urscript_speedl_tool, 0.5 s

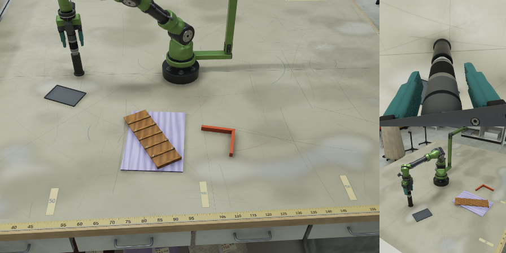R -479 920 1494, 1 100 0, 98 0 21, 62. Camera 1079, 2 68 73, 100 -2 0

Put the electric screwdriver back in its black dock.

speedl(in_tool([-0.001, 0.000, -0.039, 0.00, 0.00, 0.00]), a=5)
rq_move(86)
